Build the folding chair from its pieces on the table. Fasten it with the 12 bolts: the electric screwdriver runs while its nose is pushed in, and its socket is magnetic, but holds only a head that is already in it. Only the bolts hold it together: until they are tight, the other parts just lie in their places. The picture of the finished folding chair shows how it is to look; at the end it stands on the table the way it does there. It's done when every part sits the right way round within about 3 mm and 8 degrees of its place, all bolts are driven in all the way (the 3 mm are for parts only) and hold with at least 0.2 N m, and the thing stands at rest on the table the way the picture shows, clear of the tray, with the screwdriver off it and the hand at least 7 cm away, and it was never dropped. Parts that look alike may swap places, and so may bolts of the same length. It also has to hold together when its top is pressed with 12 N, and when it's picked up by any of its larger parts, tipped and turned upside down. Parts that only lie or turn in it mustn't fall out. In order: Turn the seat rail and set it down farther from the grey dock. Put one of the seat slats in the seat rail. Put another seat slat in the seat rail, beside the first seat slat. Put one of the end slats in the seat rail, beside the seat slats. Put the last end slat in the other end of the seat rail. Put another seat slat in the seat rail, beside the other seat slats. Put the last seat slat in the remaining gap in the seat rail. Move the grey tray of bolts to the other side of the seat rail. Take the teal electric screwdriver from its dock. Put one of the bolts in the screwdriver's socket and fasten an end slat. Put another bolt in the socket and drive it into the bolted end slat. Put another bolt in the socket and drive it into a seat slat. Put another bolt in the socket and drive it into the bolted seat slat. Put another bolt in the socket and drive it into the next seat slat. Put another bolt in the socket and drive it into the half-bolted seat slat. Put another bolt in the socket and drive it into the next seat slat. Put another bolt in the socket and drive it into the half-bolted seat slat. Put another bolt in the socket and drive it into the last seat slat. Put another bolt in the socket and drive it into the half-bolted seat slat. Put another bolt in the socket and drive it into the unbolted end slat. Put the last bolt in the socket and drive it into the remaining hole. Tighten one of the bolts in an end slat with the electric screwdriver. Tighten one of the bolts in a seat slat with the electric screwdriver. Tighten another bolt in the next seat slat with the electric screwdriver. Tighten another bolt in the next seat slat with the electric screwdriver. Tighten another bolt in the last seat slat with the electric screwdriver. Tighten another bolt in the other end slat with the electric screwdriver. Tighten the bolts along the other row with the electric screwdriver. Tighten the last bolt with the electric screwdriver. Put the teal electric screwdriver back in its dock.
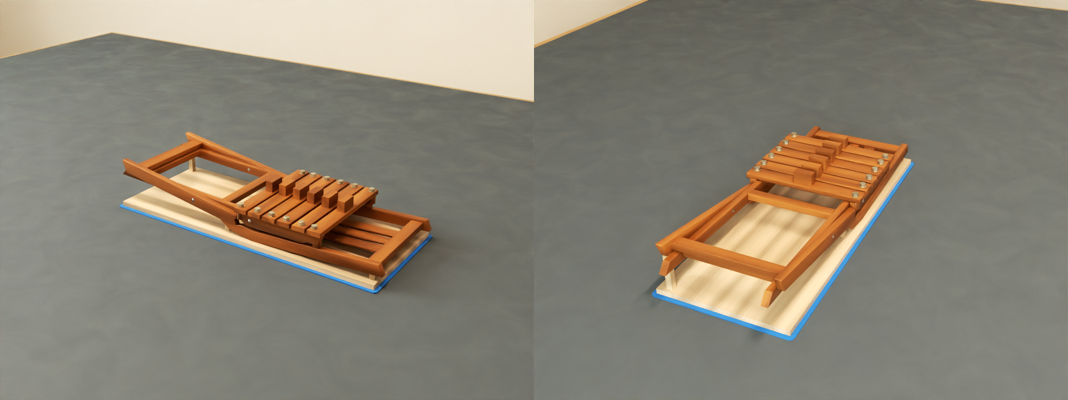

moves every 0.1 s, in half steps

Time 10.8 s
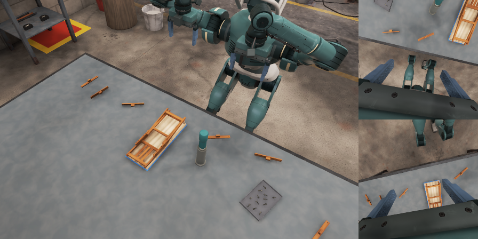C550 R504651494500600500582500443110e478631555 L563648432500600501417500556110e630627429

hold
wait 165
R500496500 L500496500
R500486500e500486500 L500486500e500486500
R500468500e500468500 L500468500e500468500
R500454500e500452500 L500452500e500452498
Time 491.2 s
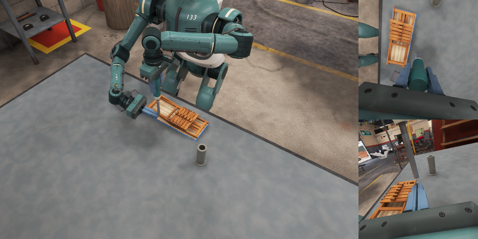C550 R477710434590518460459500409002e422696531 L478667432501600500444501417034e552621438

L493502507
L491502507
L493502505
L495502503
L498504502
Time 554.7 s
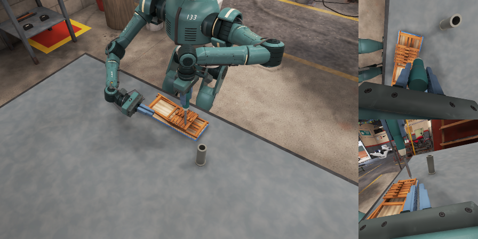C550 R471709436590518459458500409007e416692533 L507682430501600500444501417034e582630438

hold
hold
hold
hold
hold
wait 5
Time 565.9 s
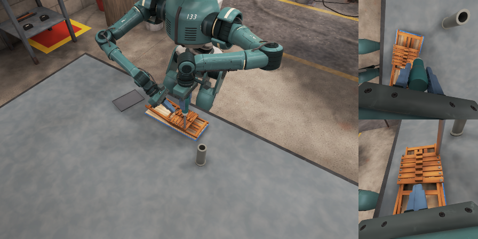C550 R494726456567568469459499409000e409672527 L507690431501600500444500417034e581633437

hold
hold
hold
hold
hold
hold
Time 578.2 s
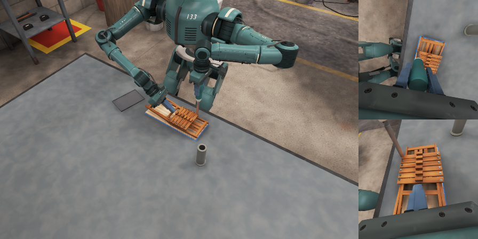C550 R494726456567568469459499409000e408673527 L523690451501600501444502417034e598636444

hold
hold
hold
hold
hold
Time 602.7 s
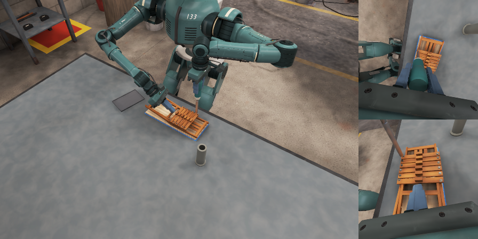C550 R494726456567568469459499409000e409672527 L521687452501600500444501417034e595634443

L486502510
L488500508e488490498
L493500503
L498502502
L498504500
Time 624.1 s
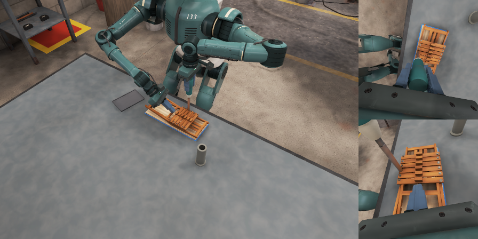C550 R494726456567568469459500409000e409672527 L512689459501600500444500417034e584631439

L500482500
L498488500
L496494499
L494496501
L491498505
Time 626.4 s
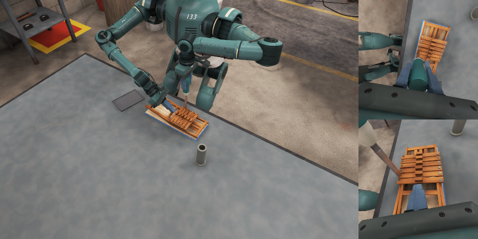C550 R494726456567568469459499409000e409672527 L508689461501600500444500417034e580629438

L500510498
hold
L500510500
L500508500
L500508500
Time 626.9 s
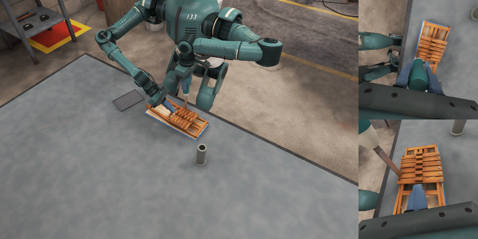C550 R494726456567568469459499409000e409672527 L509690461501600500444500417034e580629438

L500508500
hold
L500508500
hold
hold
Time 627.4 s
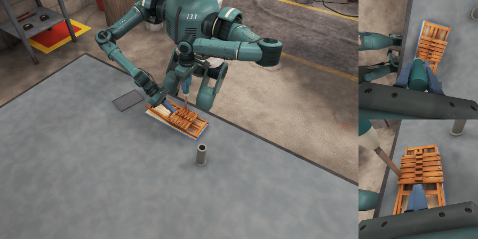C550 R494726456567568469459499409000e409672527 L509690461501600500444500417034e579630438

hold
hold
L500508500
hold
hold
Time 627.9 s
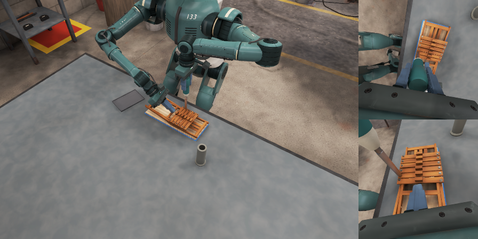C550 R494726456567568469459499409000e409672527 L509691461501600500444500417034e579630438

hold
hold
hold
hold
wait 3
L500504500
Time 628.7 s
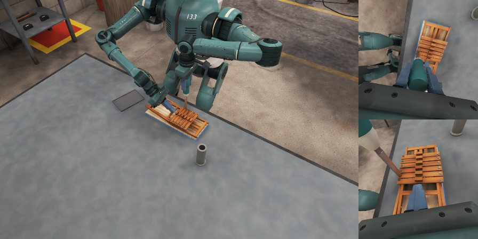C550 R494726456567568469459499409000e409672527 L509691461501600500444500417034e579630438

L500502500
L500500498
L500498498
hold
hold
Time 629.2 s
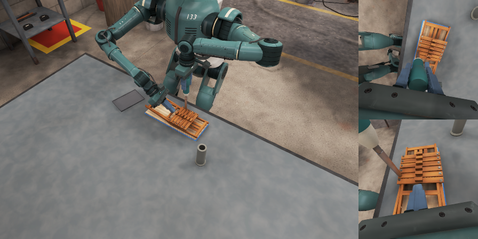C550 R494726456567568469459500409000e409672527 L509690461501600500444501417034e580630438

hold
hold
hold
hold
hold
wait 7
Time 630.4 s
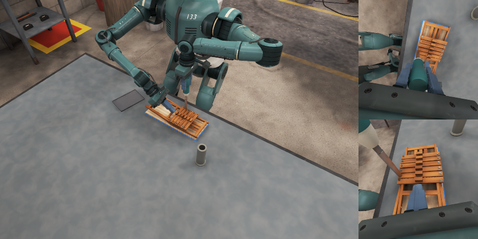C550 R494726456567568469459499409000e409672527 L509690461501600500444501417034e580630438

hold
hold
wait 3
L500498500
L500494500
L498488500
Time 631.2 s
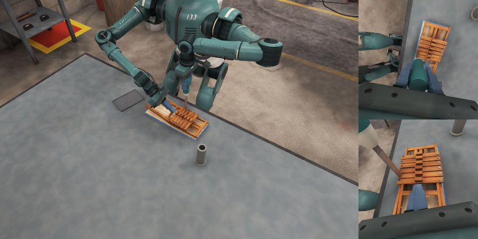C550 R494726456567568469459500409000e408672527 L509690461501600500444500417034e580630438

L498484500
L498486500
L500492500
L498496502
L493500505
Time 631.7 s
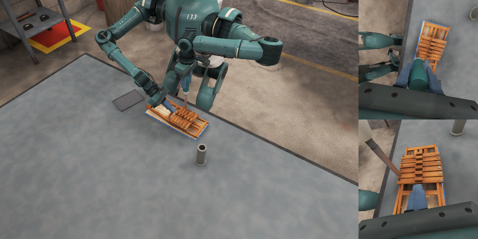C550 R494726456567568469459499409000e408672527 L508687461501600500444501417034e580629438

L488502508
L488502508
L491500507
L493500503
L498502502
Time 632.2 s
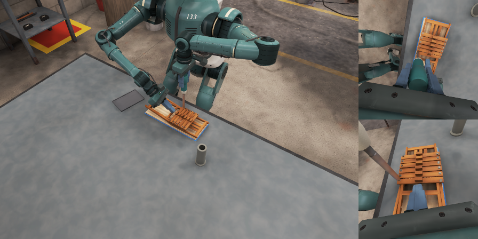C550 R494726456567568469459499409000e408672527 L506688463501600500444501417034e576628437

L500506500
L500506500
L500504500
hold
hold
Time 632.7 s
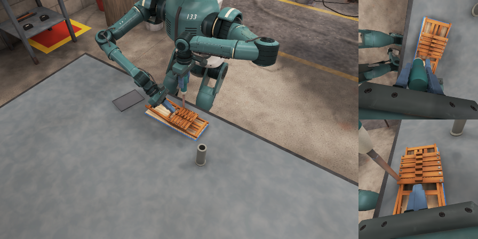C550 R494726456567568469459499409000e408672527 L506689463501600500444500417034e576628437

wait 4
L500504498
L500506500
L498508500
L498508500
L500510498
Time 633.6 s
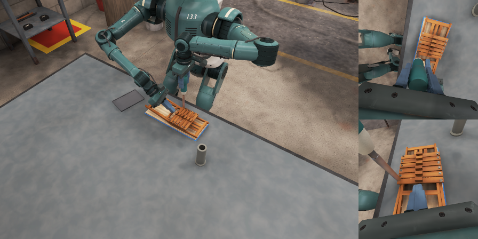C550 R494726456567568469459499409000e409672527 L506689463501600500444501417034e576629437

L500510500
L500510500
L500508500
hold
L500508500
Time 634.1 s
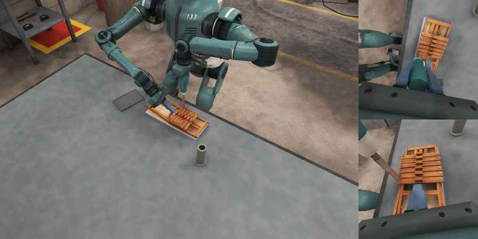C550 R494726456567568469459499409000e409672527 L506690463501600500444500417034e576629437

hold
L500508500
hold
hold
hold
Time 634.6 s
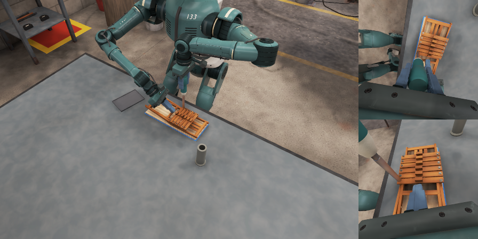C550 R494726456567568469459499409000e409672527 L506690463501600500444500417034e576629437

L500508500
hold
hold
hold
L500508500
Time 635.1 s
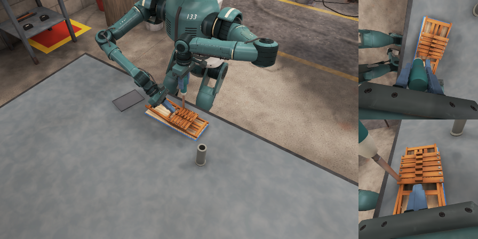C550 R494726456567568469459499409000e409672527 L506691463501600500444500417034e576629437

hold
hold
hold
hold
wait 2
L500504498
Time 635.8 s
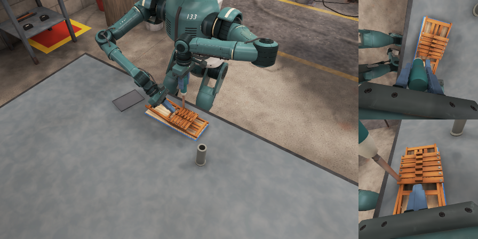C550 R494726456567568469459499409000e409672527 L506691463501600500444500417034e576629437

L500502498
L500500498
L500498500
hold
hold
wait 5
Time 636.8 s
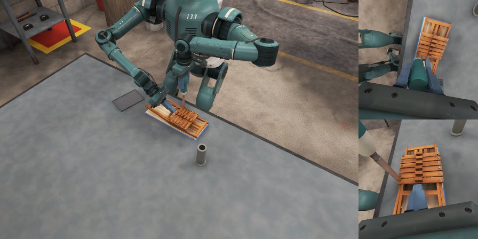C550 R494726456567568469459499409000e409672527 L506690463501600500444500417034e576629437

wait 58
L500500500
L500498500
L500494500
L500488500e501488504
L500484500
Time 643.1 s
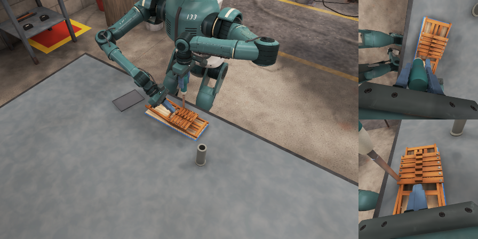C550 R494726456567568469459500409000e408672527 L506689463501600500444501417034e576628437

L498486500
L498490498
L498488498
L497486495
L490484486
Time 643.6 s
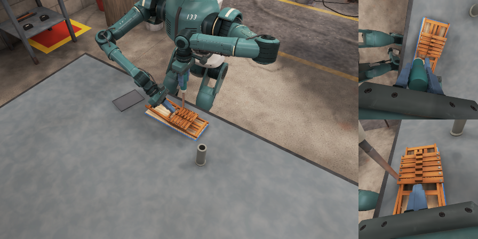C550 R494726456567568469459499409000e408672527 L505685462501600500444501417034e576627438

L480482476
L470484462
L461490453
L455496443
L453500441
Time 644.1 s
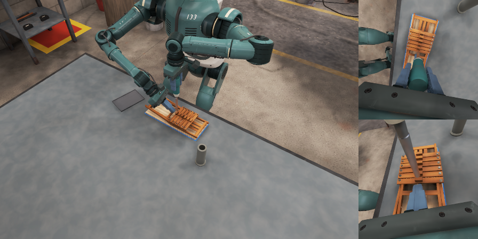C550 R494726456567568469459500409000e408672527 L496683451501600501444501417034e571627437

L459506446e468500497
L467510456
L479510470
L487510483
L493510493
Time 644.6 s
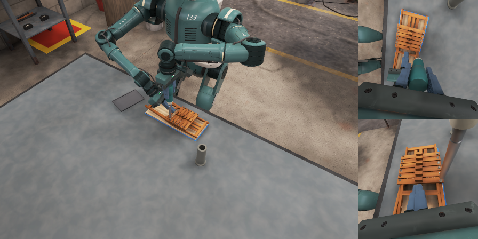C550 R494726456567568469459499409000e408673527 L490686442501600500444501417034e564628436

L498508500
hold
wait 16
L500500500
L500502500
L500506498
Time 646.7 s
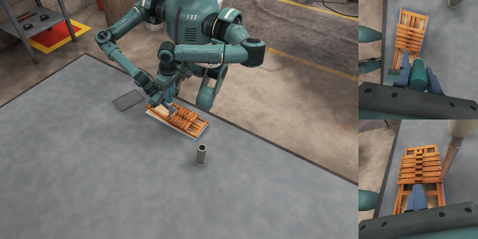C550 R494726456567568469459499409000e408673527 L490687443501600500444501417034e564628436

L500506498
L500506498
L500504500
L500504500
L500504500
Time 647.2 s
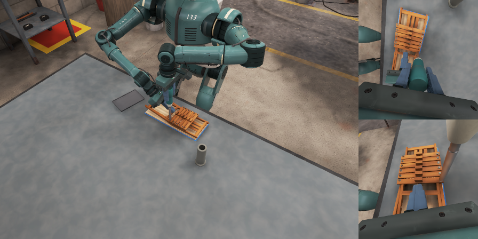C550 R494726456567568469459499409000e408673527 L490688442501600500444501417034e564629435

L500506500
L500506500
hold
hold
hold
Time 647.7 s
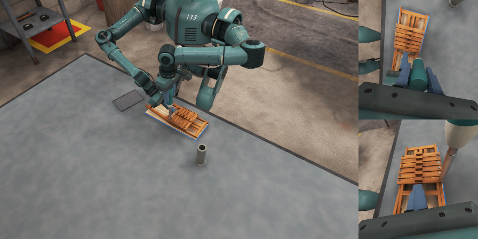C550 R494726456567568469459499409000e408673527 L490689442501600500444501417034e564629435

hold
hold
hold
hold
L500504500
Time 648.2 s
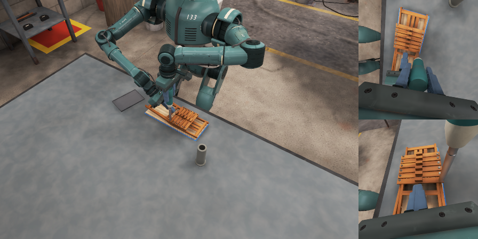C550 R494726456567568469459499409000e408673527 L490689442501600500444501417034e564629435

L500506500
L500508500
hold
L500510500
L500510500
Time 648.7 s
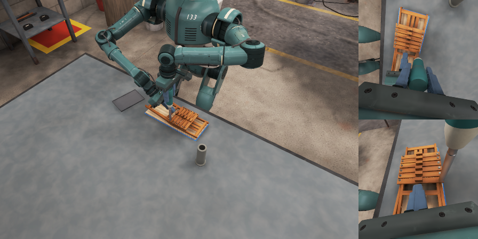C550 R494726456567568469459499409000e408673527 L490690442501600500444500417034e564630435

L500512500
hold
hold
hold
L500508500
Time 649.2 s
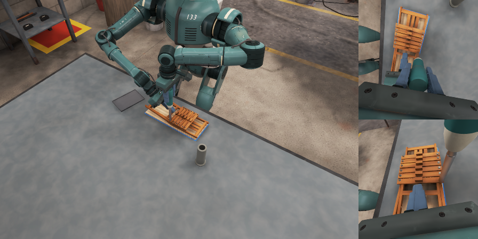C550 R494726456567568469459499409000e408673527 L490690442501600500445500417034e564630435

hold
hold
hold
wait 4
L500504498
L500500498
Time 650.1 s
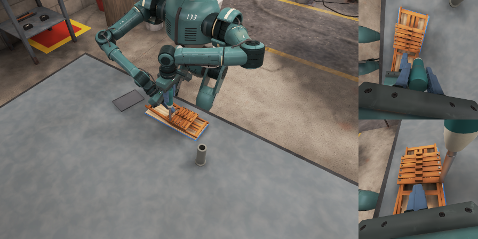C550 R494726456567568469459499409000e408673527 L490690442501600500444500417034e564630435

L500498498
hold
hold
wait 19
L500500500
L498498500
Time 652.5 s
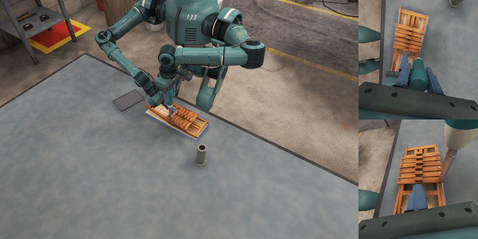C550 R494726456567568469459499409000e408673527 L490690442501600500444500417034e564630435

L498492500
L500486500
L500482500
L500484500
hold
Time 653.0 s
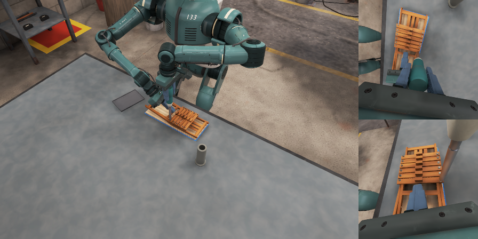C550 R494726456567568469459499409000e408673527 L490687442501600500444501417034e564629435

L502498498
L507502495
L512502492
L514502490
L514502490
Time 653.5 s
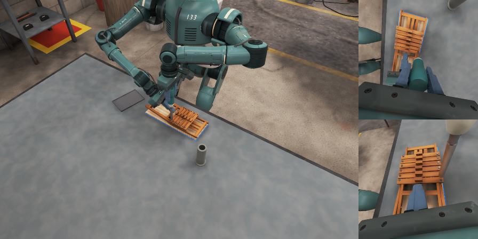C550 R494726456567568469459500409000e408673527 L492687441501600500444501417034e567629435

L512504492
L509502493
L505502497
L500502498
L500504500
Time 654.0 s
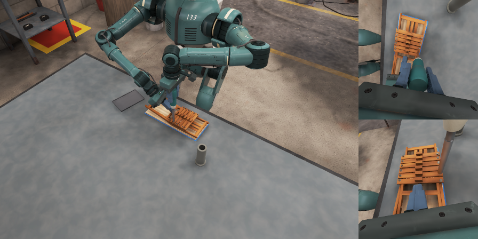C550 R494726456567568469459499409000e408673527 L494688440501600500444501417034e569630435

L500506500
hold
hold
hold
hold
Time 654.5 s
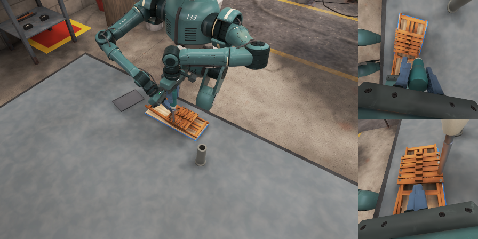C550 R494726456567568469459499409000e408673527 L494689440501600500444501417034e569631435

hold
hold
hold
L498502500
L500504500
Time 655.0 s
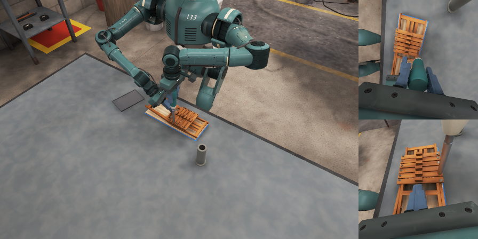C550 R494726456567568469459499409000e408673527 L494689440501600500444501417034e568631435

L500506498
L500510498
L500510498
L500510498
L500510498
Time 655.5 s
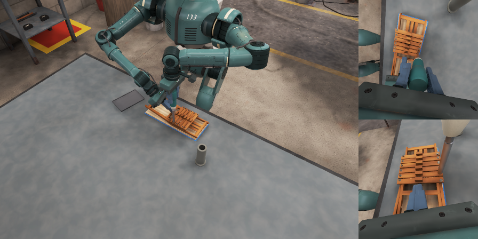C550 R494726456567568469459499409000e408673527 L494690440501600500444500417034e568631435

L500510500
L500510500
hold
hold
hold
